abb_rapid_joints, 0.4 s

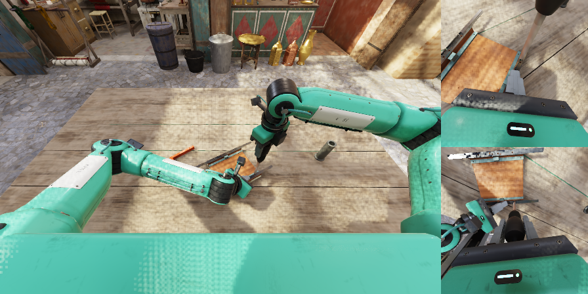R joints 82 43 -79 126 -92 97 47, 445 -147 216, 0 0 -100, 59 -81 -1, 38. L joints 61 18 -103 121 12 -68 -108, 419 -110 50, 50 -51 -70, -71 -70 0, 0. Torso joints 618. Base. Head 0 52. Camera 130 -1 642, 61 0 -79, 0 -100 0
T_ROB_R: MoveAbsJ [81.6,42.9,-79.2,126.1,-92.2,97.5,46.5], vmax, fine, tool0;
T_ROB_R: g_MoveTo 37.6;
T_ROB_L: MoveAbsJ [61.4,17.8,-103.1,121.2,12.1,-68.1,-107.7], vmax, fine, tool0;
T_ROB_L: g_MoveTo 0.0;
Set_torso [618.3];
Set_base [0.0,0.0,0.0];
Set_head [0.0,52.0];

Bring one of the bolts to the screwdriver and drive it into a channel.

T_ROB_R: MoveAbsJ [81.6,43.2,-79.1,126.5,-92.0,97.6,46.7], vmax, fine, tool0;
T_ROB_R: g_MoveTo 27.9;
T_ROB_L: MoveAbsJ [61.3,17.6,-103.3,120.8,12.3,-68.1,-107.8], vmax, fine, tool0;
Set_base [0.0,0.2,0.0];
Set_head [0.1,52.0];
